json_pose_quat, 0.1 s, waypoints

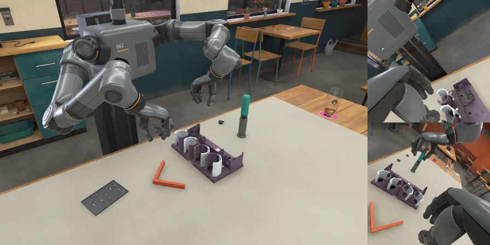R 540 -261 293, 0 1 -100, 34 94 1, 23, tips 17 27 123, 25 66 125, 6 66 125, -13 40 67. L 496 48 284, 1 0 -100, 100 0 1, 33, tips 17 -22 124, 26 -71 125, 6 -71 124, -13 -41 67. Base. Camera 1042 -695 731, -57 64 -51, 75 66 -1
{"right": {"position": [0.540, -0.261, 0.293], "rotation": [0.001, 0.174, 0.985, 0.003], "gripper": 0.023, "thumb": [0.017, 0.027, 0.123], "index": [0.025, 0.066, 0.125], "middle": [0.006, 0.066, 0.125], "ring": [-0.013, 0.040, 0.067]}, "left": {"position": [0.496, 0.048, 0.284], "rotation": [0.001, 0.707, 0.708, 0.004], "gripper": 0.033, "thumb": [0.017, -0.022, 0.124], "index": [0.026, -0.071, 0.125], "middle": [0.006, -0.071, 0.124], "ring": [-0.013, -0.041, 0.067]}, "base": [0.000, 0.000, 0.000]}

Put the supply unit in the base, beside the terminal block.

{"right": {"position": [0.541, -0.261, 0.293], "rotation": [-0.002, 0.177, 0.984, 0.001], "gripper": 0.024, "index": [0.025, 0.067, 0.125], "ring": [-0.013, 0.041, 0.067]}, "left": {"position": [0.492, 0.085, 0.277], "rotation": [0.000, 0.672, 0.741, 0.004], "gripper": 0.035, "thumb": [0.017, -0.021, 0.124], "index": [0.026, -0.072, 0.125], "middle": [0.006, -0.072, 0.124], "ring": [-0.013, -0.041, 0.065]}}
